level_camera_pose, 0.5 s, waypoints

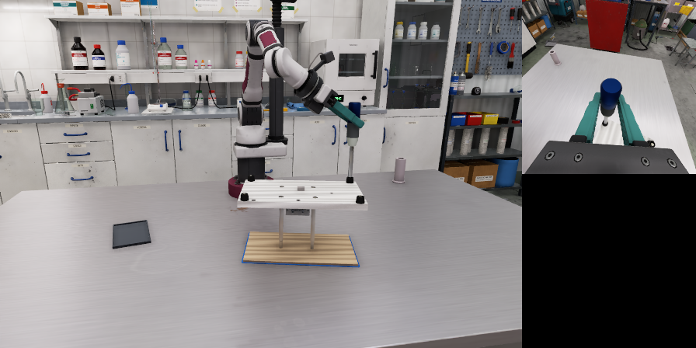R 232 133 907, 79 57 22, 27 1 -96, 30. Camera 449, 0 28 96, 100 1 0
R558533477579557522527501404030

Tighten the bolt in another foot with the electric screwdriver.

R557529461581558510512500401000
